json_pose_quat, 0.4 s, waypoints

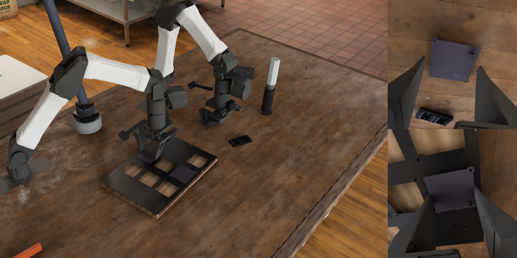R 291 24 28, 1 0 -100, -99 -11 -1, 60. L 308 327 18, 1 0 -100, 6 100 0, 75. Camera 1034 -653 883, -51 62 -60, 75 66 4
{"right": {"position": [0.291, 0.024, 0.028], "rotation": [0.002, -0.743, 0.669, -0.006], "gripper": 0.060}, "left": {"position": [0.308, 0.327, 0.018], "rotation": [0.003, 0.029, 1.000, 0.000], "gripper": 0.075}}

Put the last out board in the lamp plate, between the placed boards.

{"right": {"rotation": [0.002, -0.744, 0.668, -0.006], "gripper": 0.057}, "left": {"position": [0.308, 0.327, 0.017], "rotation": [0.003, 0.030, 1.000, -0.001], "gripper": 0.057}}
